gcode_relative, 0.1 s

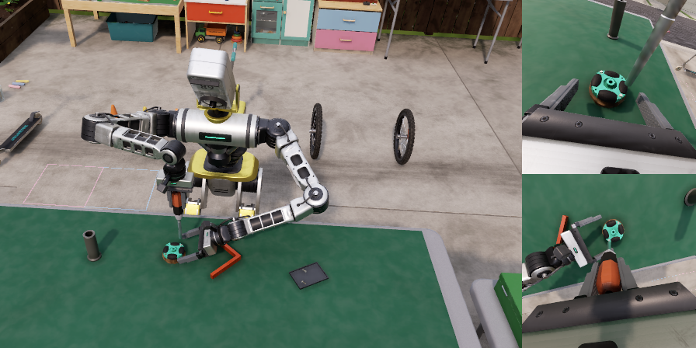R 386 -79 225, 0 0 -100, 0 -100 0, 30. L 408 -66 39, 11 -89 -44, -99 -12 0, 104. Base. Camera 1525 248 1286, -78 -4 -62, -9 99 5

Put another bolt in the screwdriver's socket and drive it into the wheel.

T1 G91 G1 X0.0 Y0.0 Z0.0 A0.0 B0.0 C0.0 S0.0
T2 G91 G1 X-1.6 Y16.2 Z9.9 A0.3 B1.4 C0.6 S104.3
